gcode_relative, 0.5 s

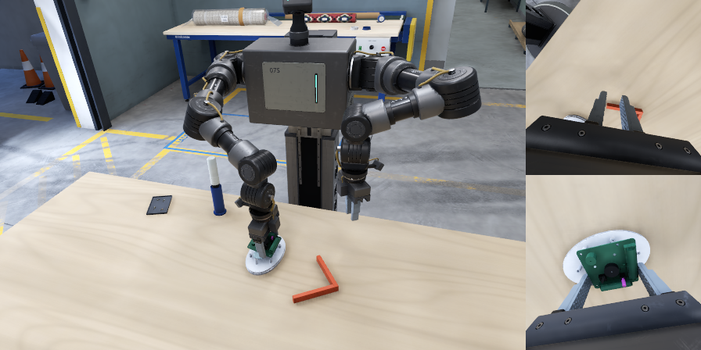R 513 15 56, -15 3 -99, -98 11 15, 81. L 431 250 153, 0 0 -100, 83 56 0, 24. Base. Camera 1369 365 865, -79 -32 -52, -33 94 -7

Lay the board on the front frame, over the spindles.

T1 G91 G1 X0.1 Y-0.8 Z0.0 A11.7 B-9.9 C-0.5 S71.2
